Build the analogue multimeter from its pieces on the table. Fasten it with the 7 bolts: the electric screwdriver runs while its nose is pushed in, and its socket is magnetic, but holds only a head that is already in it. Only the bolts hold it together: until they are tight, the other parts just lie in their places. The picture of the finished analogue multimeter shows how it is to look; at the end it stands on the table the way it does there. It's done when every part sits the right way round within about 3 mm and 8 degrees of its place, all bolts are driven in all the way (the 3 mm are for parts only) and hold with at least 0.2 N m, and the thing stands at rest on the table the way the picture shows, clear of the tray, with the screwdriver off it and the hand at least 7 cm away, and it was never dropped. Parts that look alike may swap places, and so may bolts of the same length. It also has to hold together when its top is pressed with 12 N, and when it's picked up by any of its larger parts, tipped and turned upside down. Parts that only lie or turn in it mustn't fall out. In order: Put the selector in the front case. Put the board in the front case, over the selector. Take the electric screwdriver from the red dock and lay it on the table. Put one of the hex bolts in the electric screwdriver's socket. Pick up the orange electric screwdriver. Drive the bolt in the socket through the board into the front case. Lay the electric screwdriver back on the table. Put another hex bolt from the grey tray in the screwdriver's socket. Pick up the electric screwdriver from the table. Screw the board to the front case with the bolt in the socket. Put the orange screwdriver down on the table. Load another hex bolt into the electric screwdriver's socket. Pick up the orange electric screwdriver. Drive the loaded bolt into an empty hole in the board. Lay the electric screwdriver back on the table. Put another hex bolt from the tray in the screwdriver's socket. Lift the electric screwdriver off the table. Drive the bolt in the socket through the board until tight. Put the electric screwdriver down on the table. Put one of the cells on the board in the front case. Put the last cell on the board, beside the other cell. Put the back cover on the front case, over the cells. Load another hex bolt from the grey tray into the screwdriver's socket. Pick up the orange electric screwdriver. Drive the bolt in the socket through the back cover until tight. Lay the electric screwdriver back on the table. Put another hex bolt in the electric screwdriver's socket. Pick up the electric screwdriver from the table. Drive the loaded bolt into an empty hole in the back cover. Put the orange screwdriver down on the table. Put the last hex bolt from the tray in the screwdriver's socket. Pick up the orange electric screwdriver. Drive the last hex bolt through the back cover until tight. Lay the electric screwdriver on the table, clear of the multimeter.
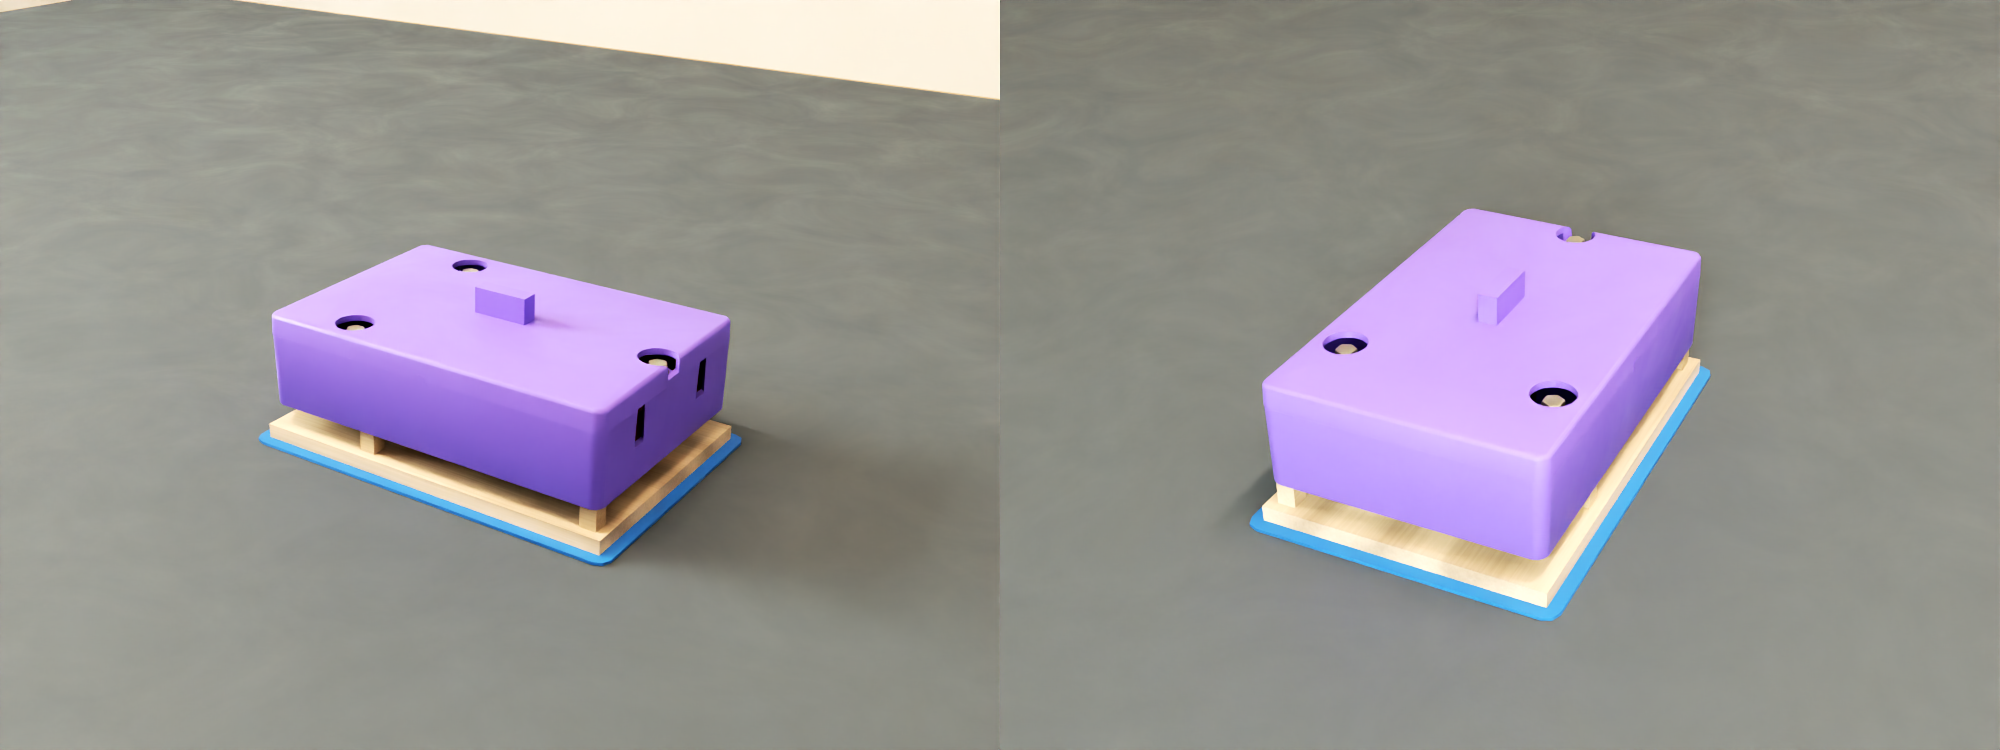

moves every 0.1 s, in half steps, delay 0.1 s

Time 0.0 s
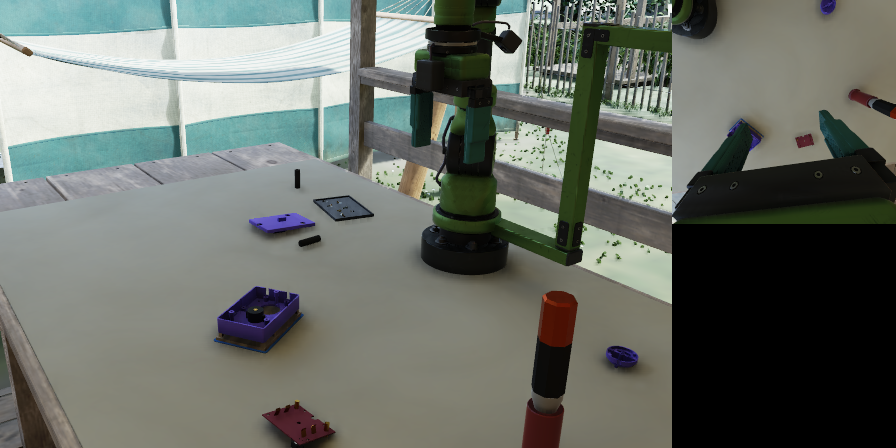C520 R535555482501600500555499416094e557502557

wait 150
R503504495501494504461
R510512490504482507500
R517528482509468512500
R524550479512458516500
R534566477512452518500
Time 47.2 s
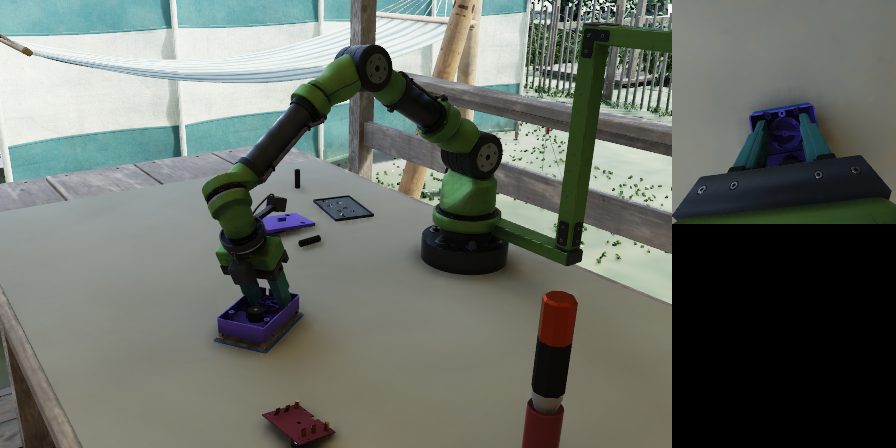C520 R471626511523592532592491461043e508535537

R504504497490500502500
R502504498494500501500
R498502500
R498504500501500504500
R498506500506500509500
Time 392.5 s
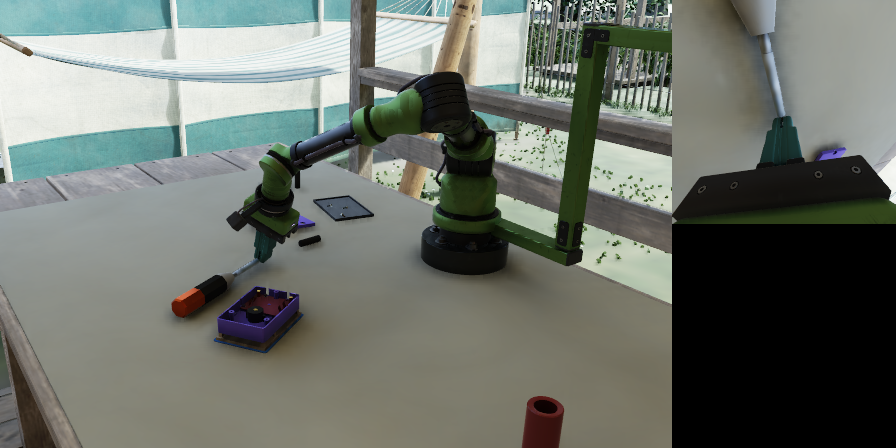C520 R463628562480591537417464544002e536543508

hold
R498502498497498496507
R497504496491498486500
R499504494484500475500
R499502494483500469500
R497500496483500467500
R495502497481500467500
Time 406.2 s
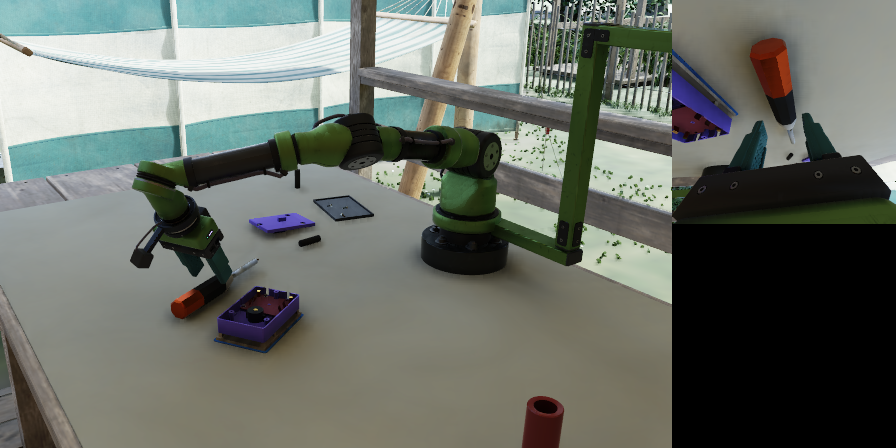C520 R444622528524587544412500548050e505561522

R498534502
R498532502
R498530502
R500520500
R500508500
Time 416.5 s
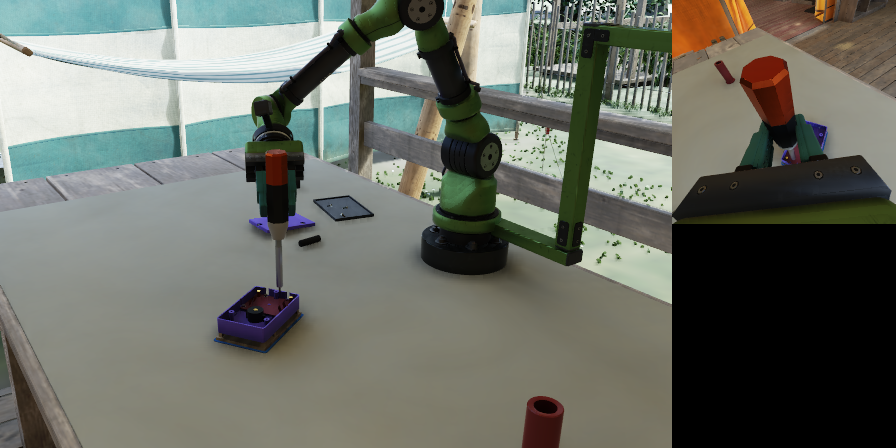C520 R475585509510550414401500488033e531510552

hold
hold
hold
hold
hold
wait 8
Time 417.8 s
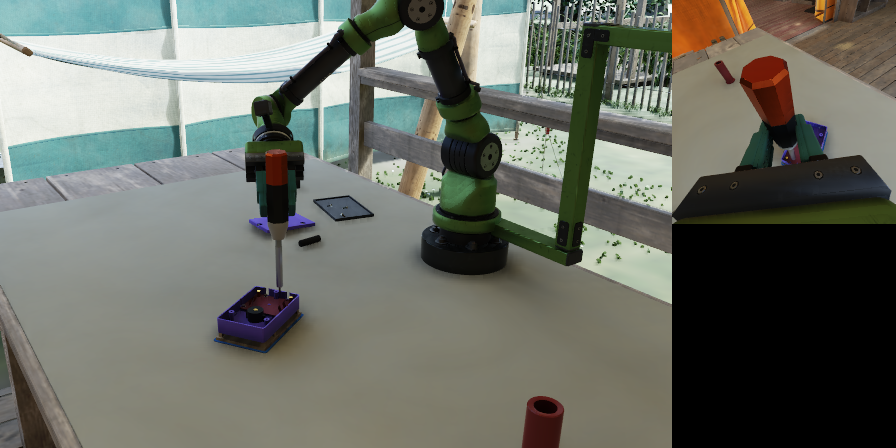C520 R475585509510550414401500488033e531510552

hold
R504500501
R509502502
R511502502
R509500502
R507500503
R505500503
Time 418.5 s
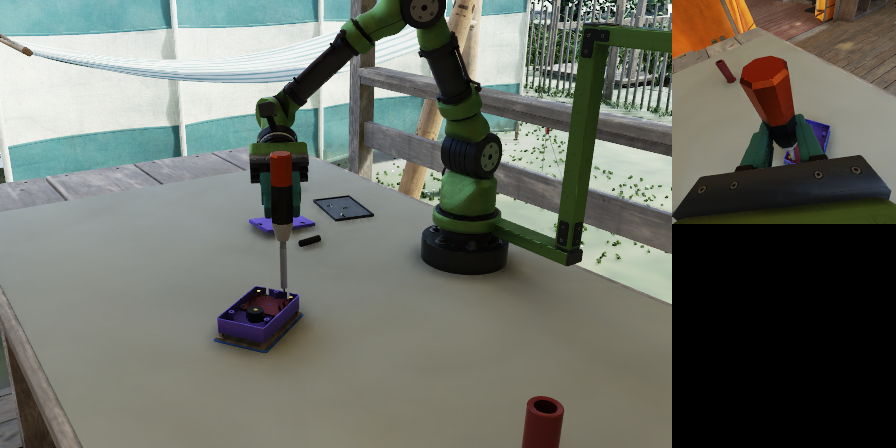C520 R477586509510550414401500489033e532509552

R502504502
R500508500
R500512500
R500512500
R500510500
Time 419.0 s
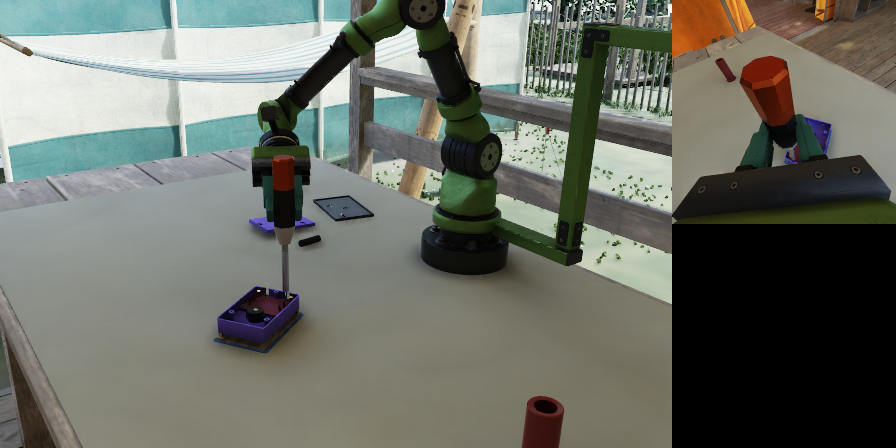C520 R477588510510550414401500489033e531510552

hold
hold
hold
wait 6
R500502500
R498506502
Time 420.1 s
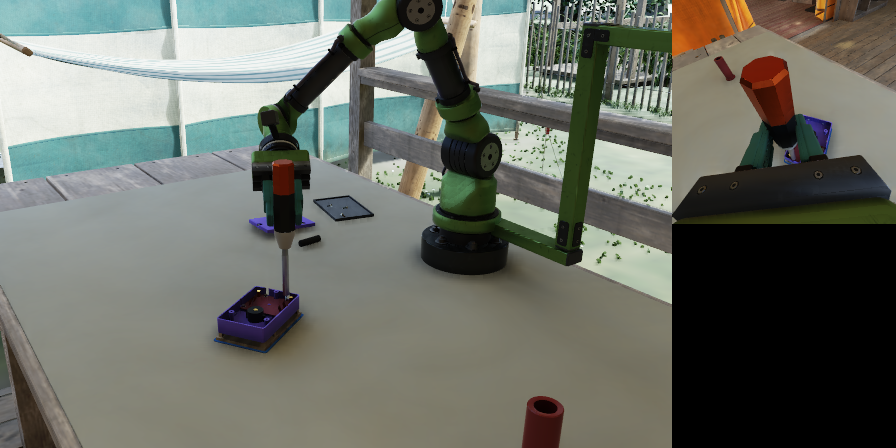C520 R477590510510550414401500489033e530510551

R499508504
R501510504
R501510504
R503508504
R505508503
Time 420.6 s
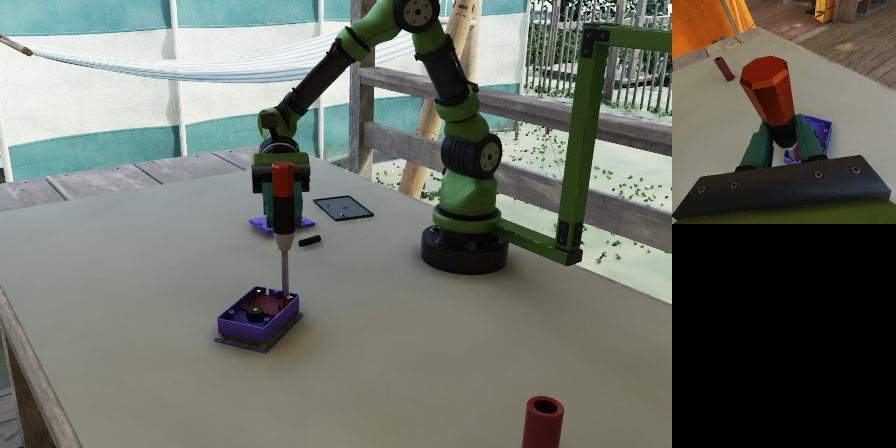C520 R477590510510549413401500489033e529511551

hold
hold
R503506504
R501508504
R499508504
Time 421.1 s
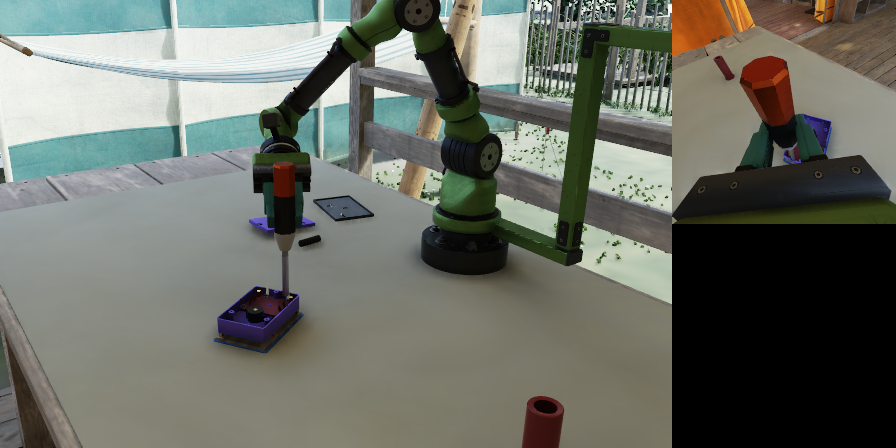C520 R477591510510549413401499489033e529511551

hold
R500508500
hold
R504508497
hold
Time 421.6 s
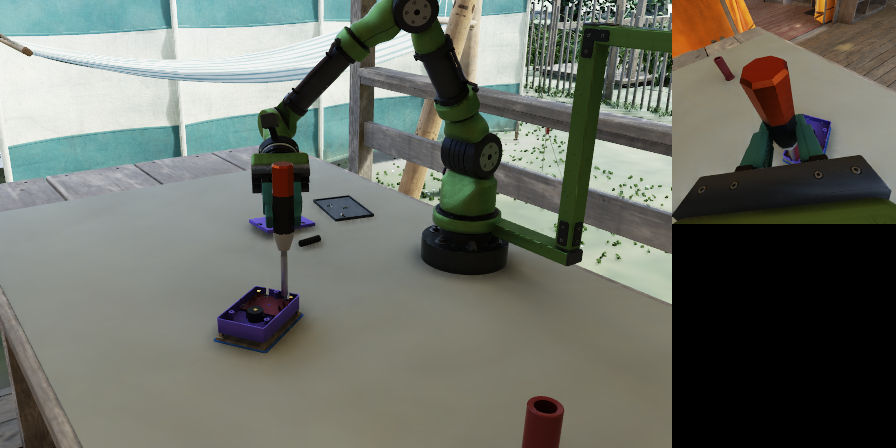C520 R477591511510549413401500489033e529511551

R505506497
hold
R506506501
R505506503
R503506505
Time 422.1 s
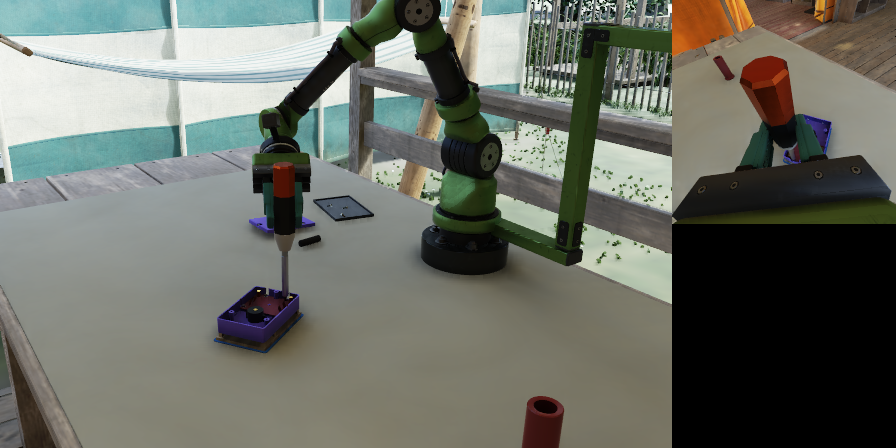C520 R477591510509549414401499489033e530511551

R501506506
R497500507
R497500505
R495498503
R496500501
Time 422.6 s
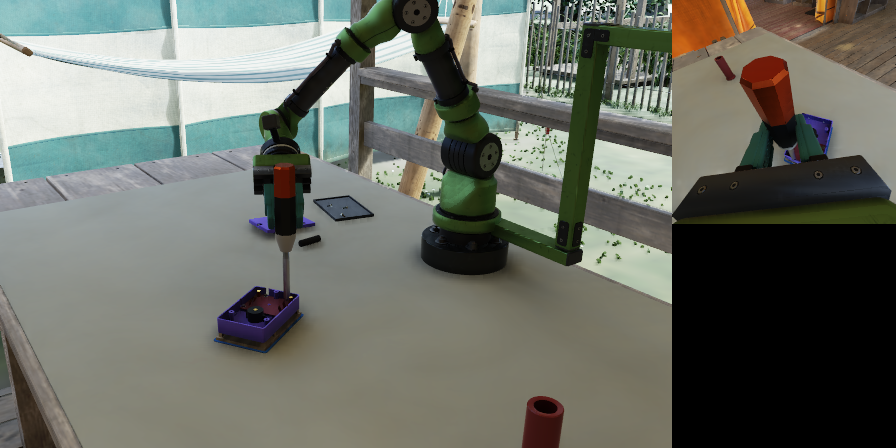C520 R478591511510549413401500489033e529511551

hold
R498500500
hold
hold
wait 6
R500502502
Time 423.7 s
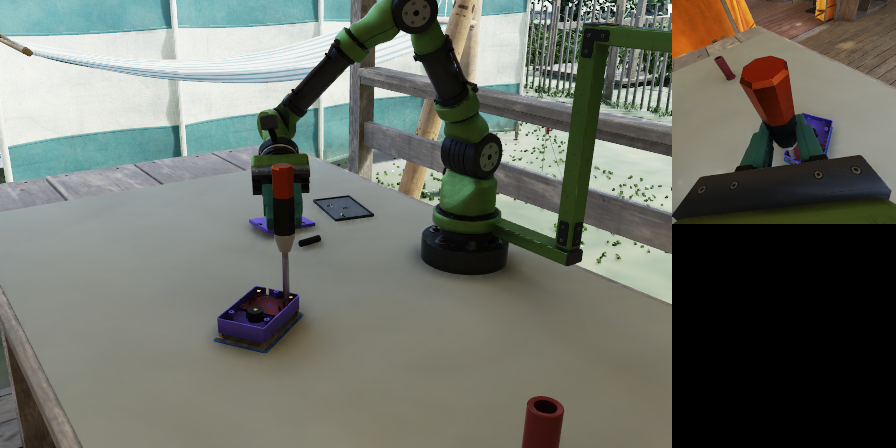C520 R477591510510549414401501488033e529511551

hold
R500504502
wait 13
R500502500
hold
hold
hold
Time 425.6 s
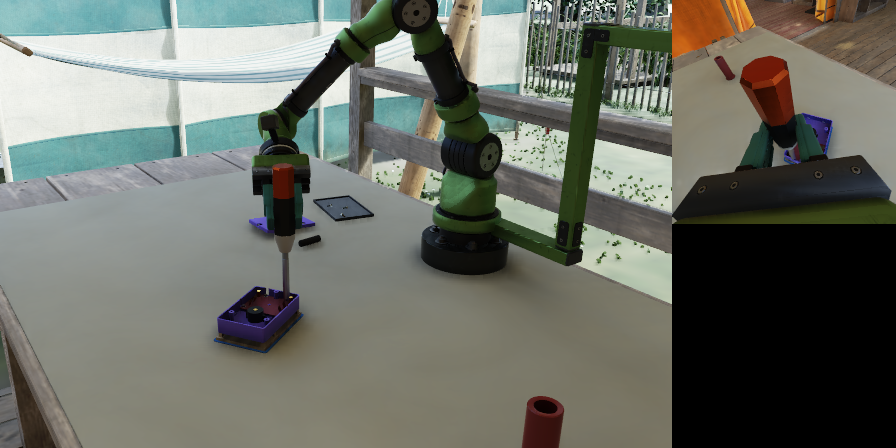C520 R477591510510549413401501489033e529511551

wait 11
R500504502
R500506502
R502508502
hold
hold
hold
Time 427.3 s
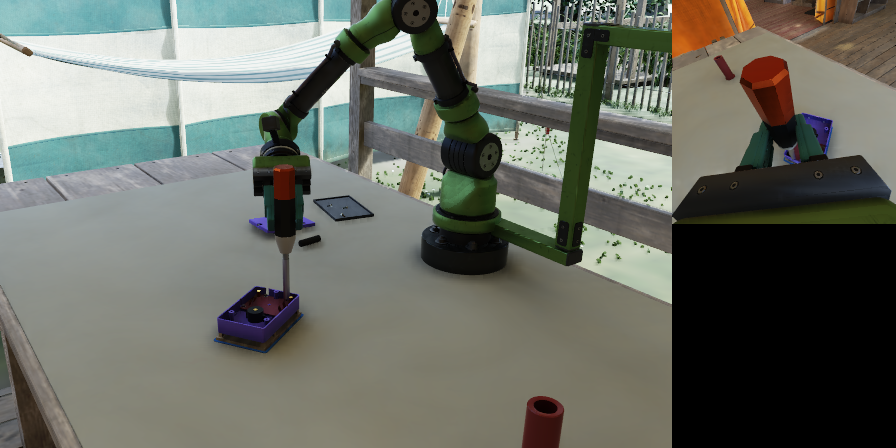C520 R478592511510549413401500489033e528511551

R500506502
hold
R500508502
hold
hold
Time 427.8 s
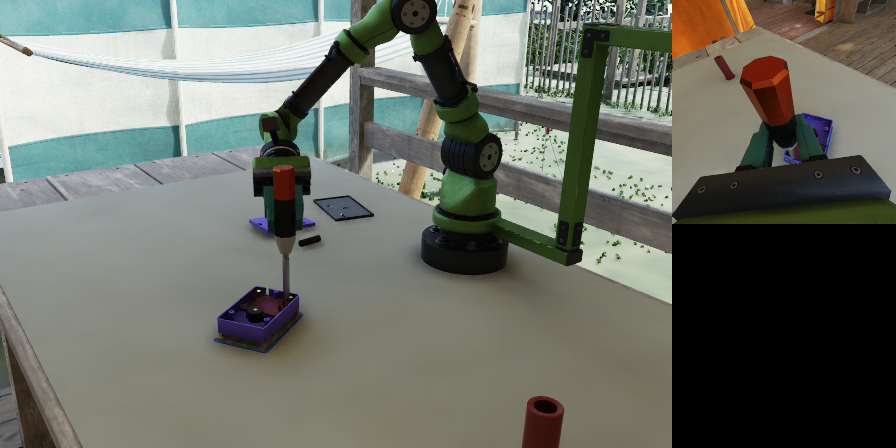C520 R477592511510548413401500489033e528512551

hold
R502508502
hold
R500506502
hold
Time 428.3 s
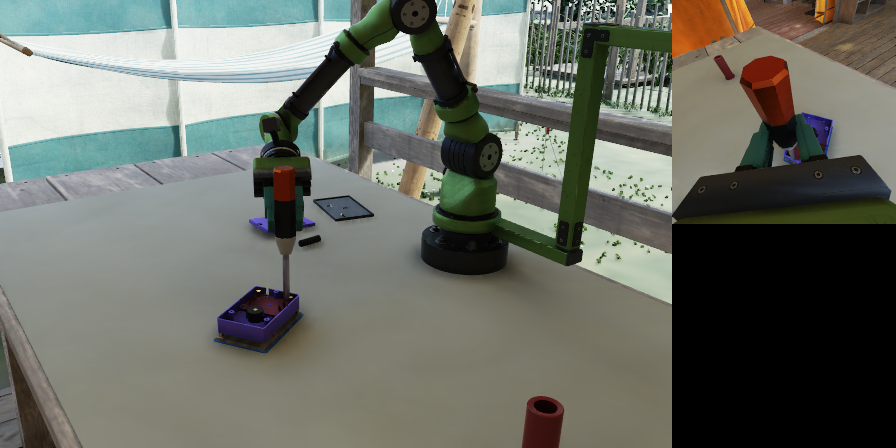C520 R478592511510548413401500489033e528512551

hold
R500508502
R500508500
hold
R500506500
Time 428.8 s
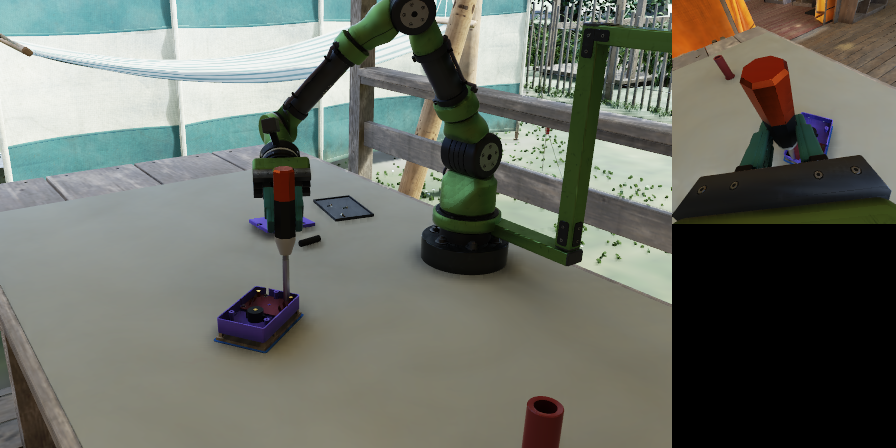C520 R477593511510549413401500489033e528512551

hold
hold
hold
hold
hold
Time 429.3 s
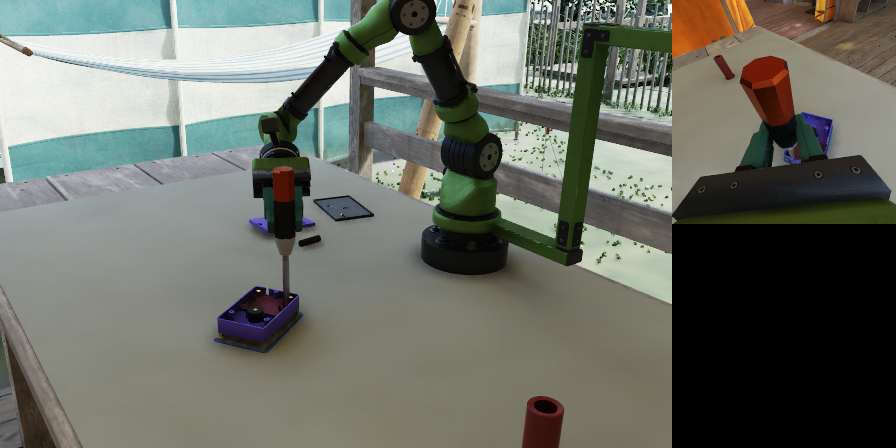C520 R477593511510549413401500489033e528512551

hold
hold
hold
R500504502
hold
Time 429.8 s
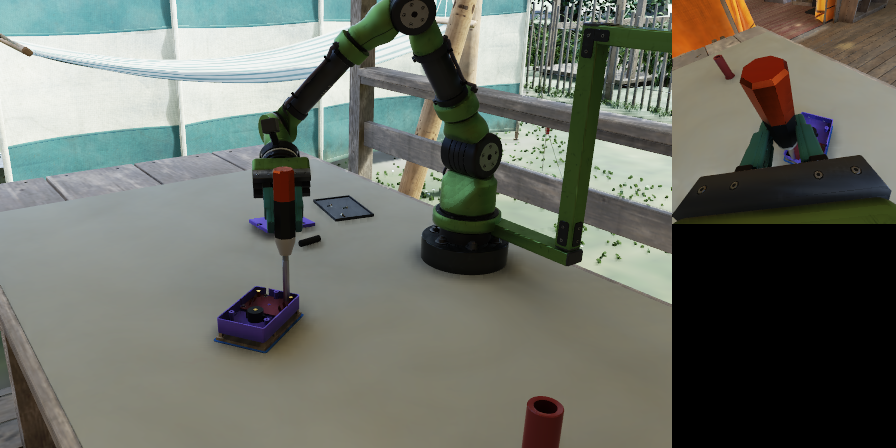C520 R477593511510549413401500489033e528512551

hold
hold
hold
R500506500
hold
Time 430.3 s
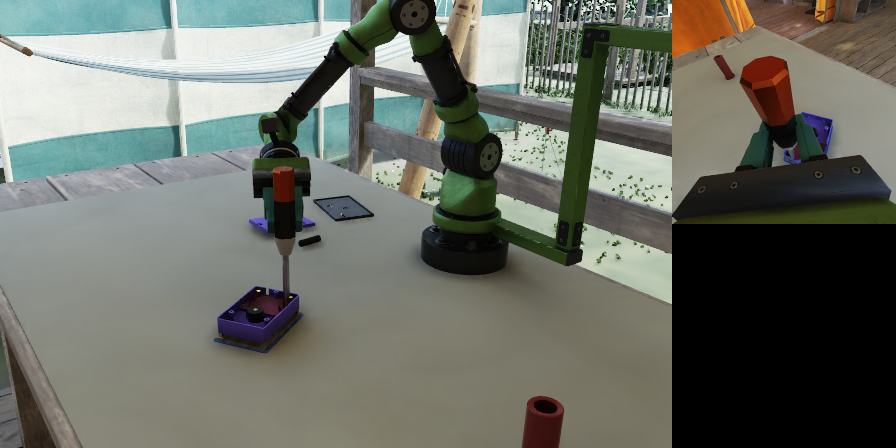C520 R477593511510549413401500489033e528512551

R498504502
hold
R500504502
hold
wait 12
R500504500
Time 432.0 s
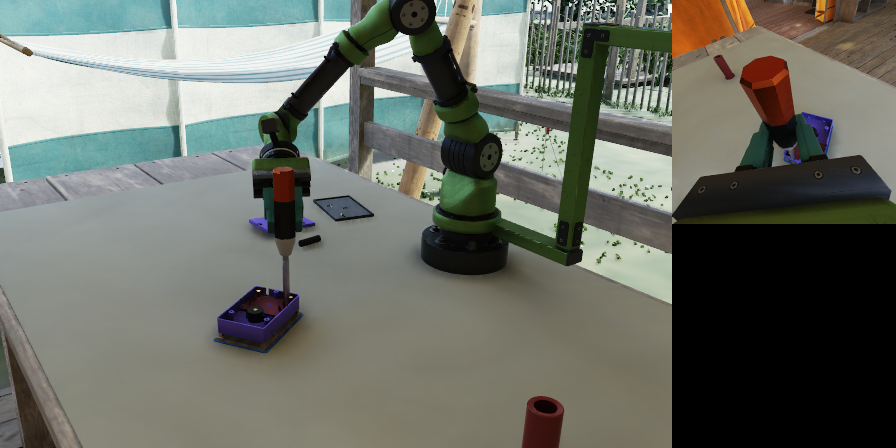C520 R477593511510549413401500489033e528512551

R500502500502496502500
R500498498502492502500
R500498498502492502500
R500496500
R500496500500498502500
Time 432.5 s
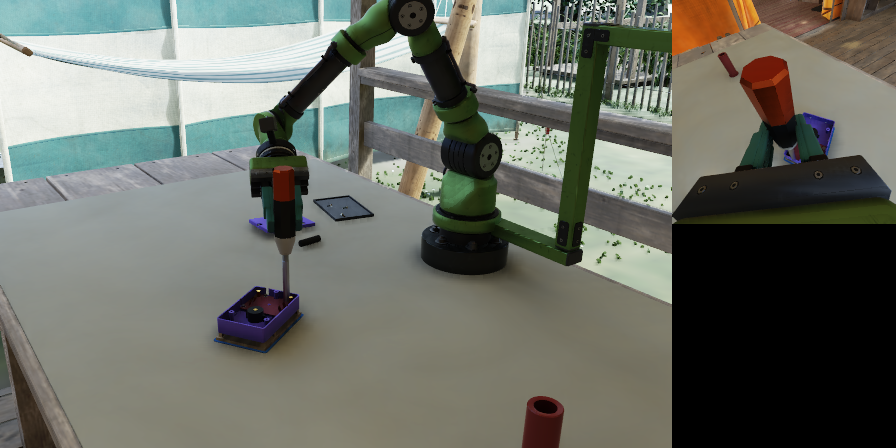C520 R477592510514550414401500484033e527512551

R500494500
R500492500
R500488500
R498488500
R500490500
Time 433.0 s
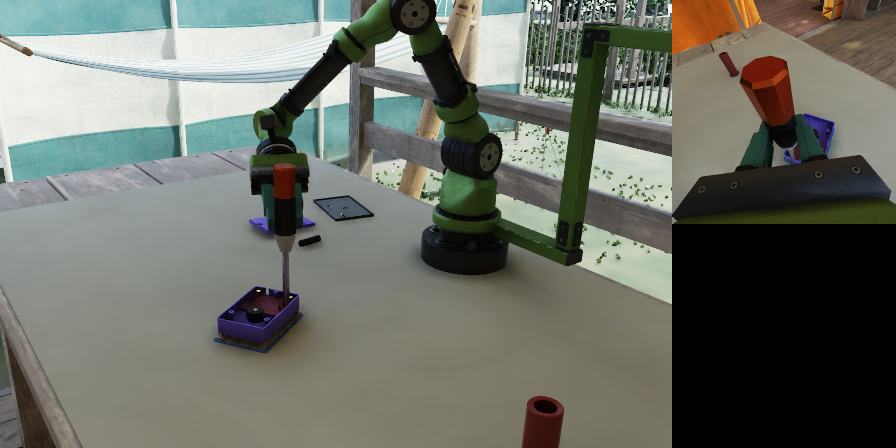C520 R478591510514550415401500484033e528512551

R502490500
R502488500
R500484498
R500482498
R498484498
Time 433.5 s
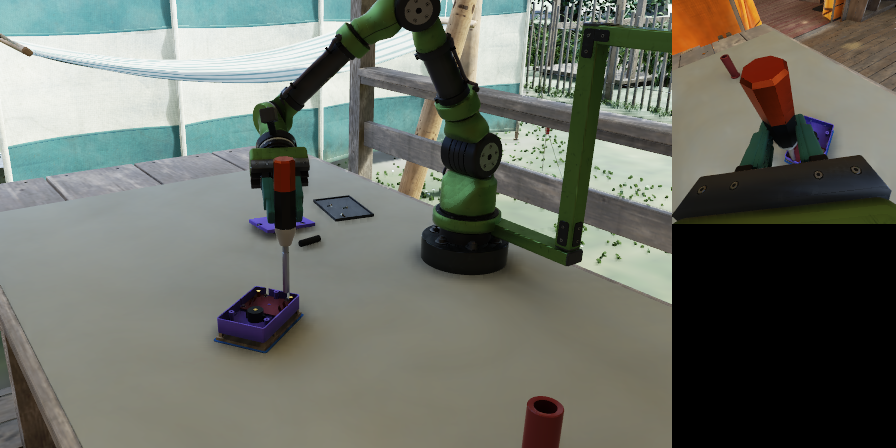C520 R478588510514550415401500484033e530511552

R494486499
R487490499
R485494499
hold
R498498498
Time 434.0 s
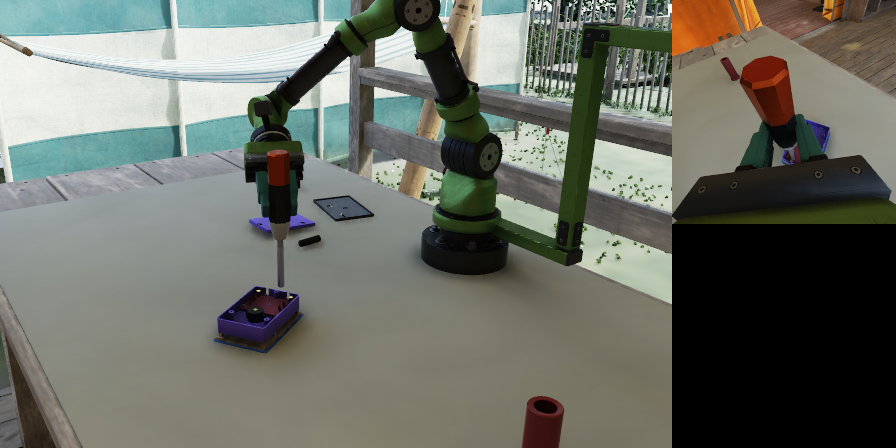C520 R475586510514550415401500483033e530511552

hold
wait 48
R502498502
R511486514506504501500
R522474528515508503500
R525474542529514502500
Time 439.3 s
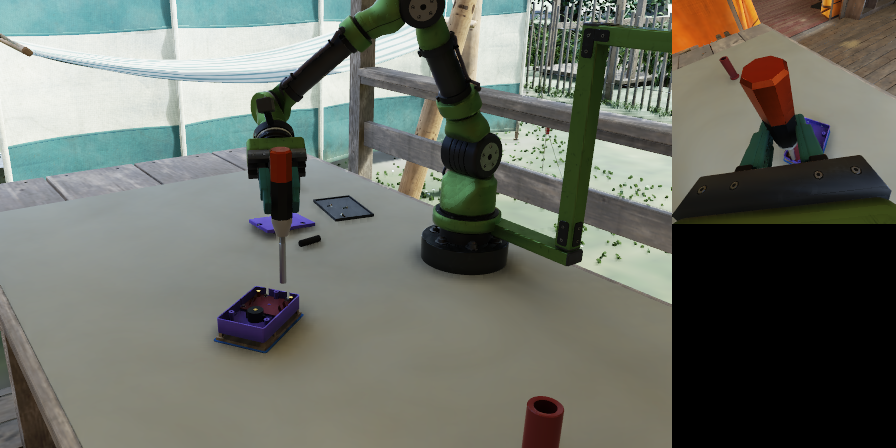C520 R477584511512553416401500486033e531509553

R522484546539518502500
R504500546549522498500
R484516542554526493500
R462528535557528490500
R448538525557528488500e471520430
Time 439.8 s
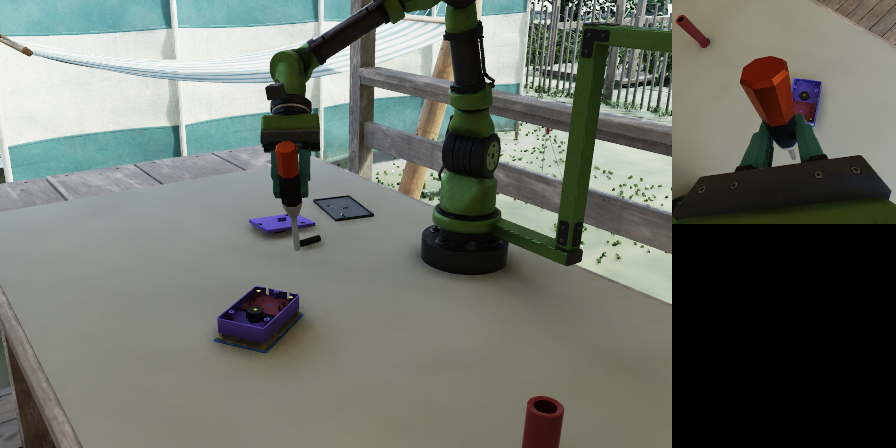C520 R478584523501583444400505506033e548503562

R436550517558526486500
R429558511558524484500
R431564511554522485500
R437568513552518485500
R441572510550516485500
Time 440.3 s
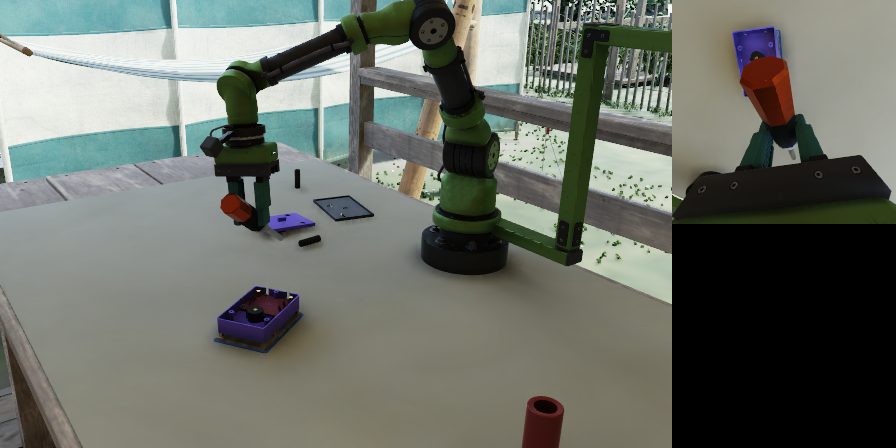C520 R461599527507600494405509531033e533516537

R442574504549514488500
R444576504547512488500
R448578507543510489500
R461572508535508493500
R474560503525504495500
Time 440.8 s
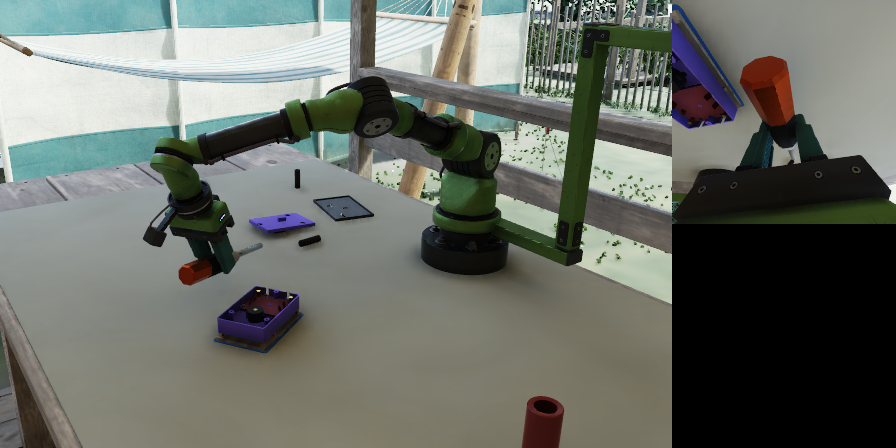C520 R446620529521591535411503545033e511548522

R486542501516502497500
R494528499
R498518500
R500516500500500500514
R500510500502500500513
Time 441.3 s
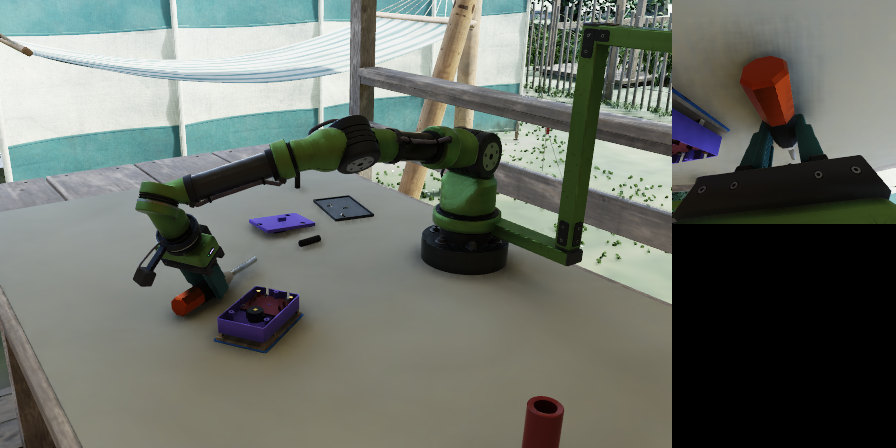C520 R444630529524587544411501547033e504562523

R500504498500500500500
hold
R502502500
hold
hold
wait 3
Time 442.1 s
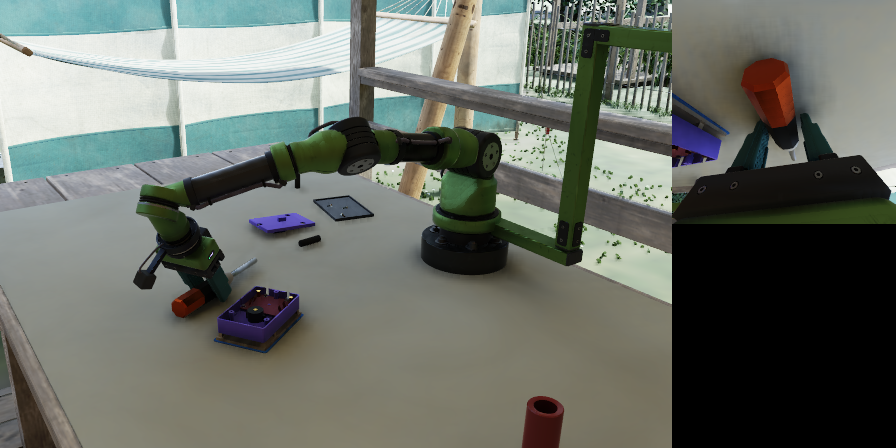C520 R444631529523587544411500546046e504563522

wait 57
R500500502
R500486502
R500466502
R497450505500496498500
R490450512497490496490
R480460533496478493500
R473470555493466487500
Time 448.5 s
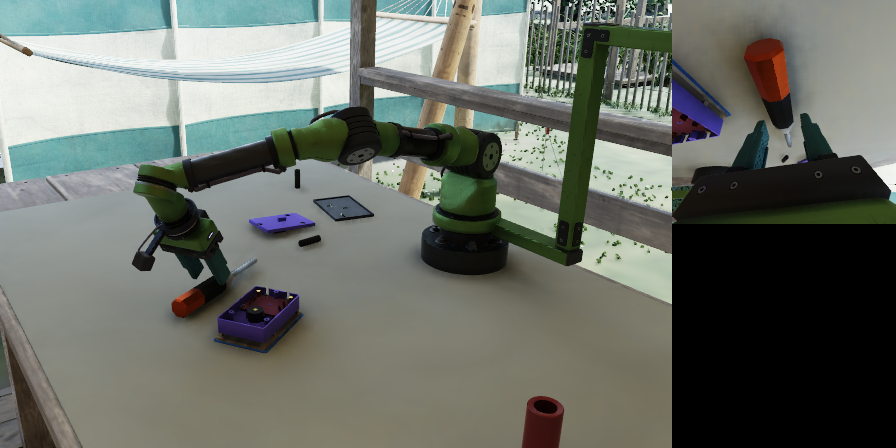C520 R443622530523587544410502544046e504558524

R467480574492456481500
R465484587492448479500
R469488594493444477500
R472492598495444475500
R477496603497444474500
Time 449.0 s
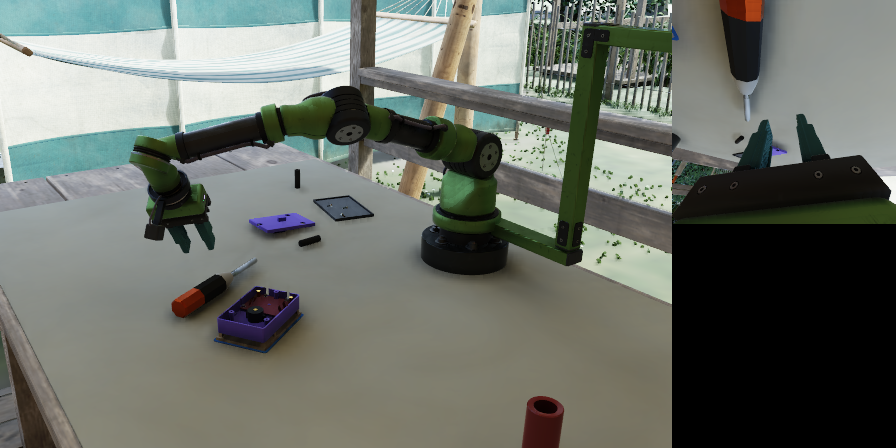C520 R435616550519587546402520503036e501552532

R479494605496444472500
R487494603498444470500
R493494604500446469500
R499494602501448467500
R501496604501448465500
